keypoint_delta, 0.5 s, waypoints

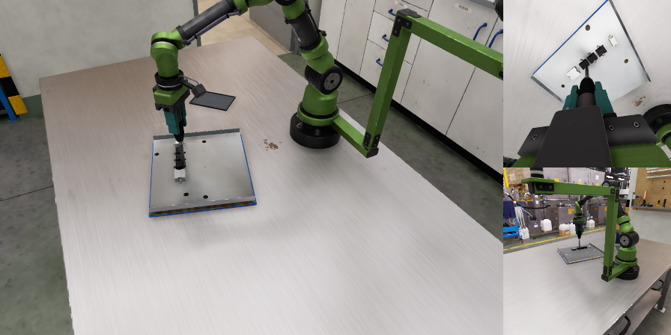R -197 588 815, 1 100 0, 33 0 94, 30. Camera 752, 0 67 74, 100 0 0

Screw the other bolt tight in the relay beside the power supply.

R503500500508500527489500471
